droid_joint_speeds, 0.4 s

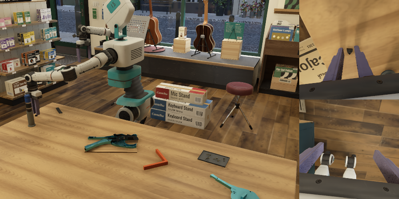R joints 102 19 -84 82 -80 102 -115, 485 -65 253, 0 0 -100, -1 -100 0, 128. L joints 43 79 -51 77 -96 81 -104, 403 585 25, 0 0 -100, -99 17 0, 27. Torso joints 316. Base. Camera -1120 1858 868, 42 -83 -37, -89 -46 1

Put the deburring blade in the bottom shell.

[0.00, 0.00, 0.00, 0.00, 0.00, 0.00, 0.00, 0.00, -0.03, -0.01, -0.01, -0.02, 0.00, -0.04, -0.01, 0.79, 0.000, 0.000, 0.000, 0.000]
